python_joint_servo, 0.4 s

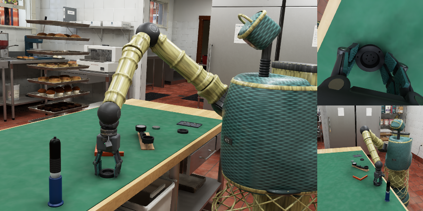R joints 132 15 35 106 -50 -48 -6, 711 -48 19, 0 0 -100, 87 -49 0, 64. Torso joints 451. Base. Camera 975 1100 523, -37 -91 -20, -93 36 5
arm.servo_j([2.299, 0.256, 0.608, 1.843, -0.867, -0.834, -0.111])
arm.gripper.move(0.064)
torso.move(0.451)
base.move(0.000, 0.000, 0.000)

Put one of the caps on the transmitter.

arm.servo_j([2.329, 0.265, 0.607, 1.849, -0.843, -0.853, -0.097])
arm.gripper.move(0.054)
